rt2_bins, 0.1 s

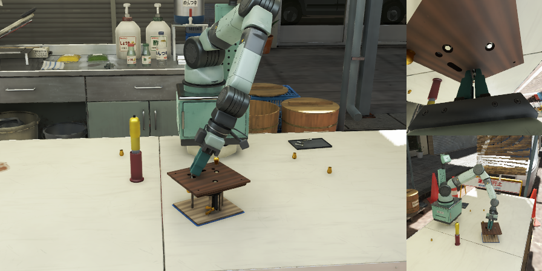R 489 -99 128, 1 -46 -89, 100 1 1, 11. Camera 1838 -210 707, -94 9 -33, 9 100 1

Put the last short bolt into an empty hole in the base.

0 128 128 128 128 128 128 255
